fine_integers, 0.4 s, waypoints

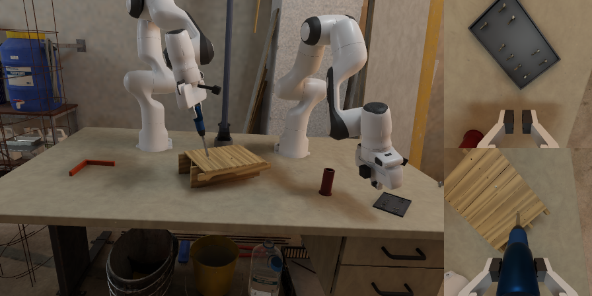R 455 -112 283, 5 27 -96, 97 -25 -2, 37. L 574 524 88, -6 26 -96, 99 15 -2, 9. Camera 1473 -35 515, -94 2 -33, 0 100 5
45520,-11240,28260,-23265,-17931,-3070,3686,57423,52374,8796,-19019,-22149,-2379,938

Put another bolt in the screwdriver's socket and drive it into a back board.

45522,-11227,28360,-23260,-17927,-3074,2689,58155,56917,6701,-25362,-17180,-1447,969
